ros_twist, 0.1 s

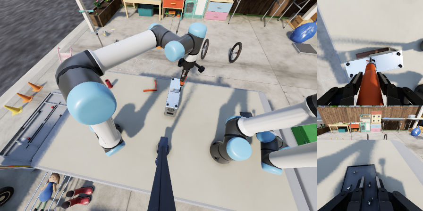R 345 -701 38, 88 2 -47, 2 -100 0, 22. L 427 -64 329, 1 -1 -100, -97 26 -1, 42. Camera -95 12 846, 48 9 -87, 18 -98 0

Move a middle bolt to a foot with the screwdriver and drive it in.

right_twist: {linear: {x: 0.000, y: 0.000, z: 0.000}, angular: {x: 0.00, y: 0.00, z: 0.00}}
right_gripper: {position: 0.022}
left_twist: {linear: {x: -0.003, y: 0.003, z: 0.000}, angular: {x: -0.01, y: 0.04, z: 0.00}}
left_gripper: {position: 0.033}
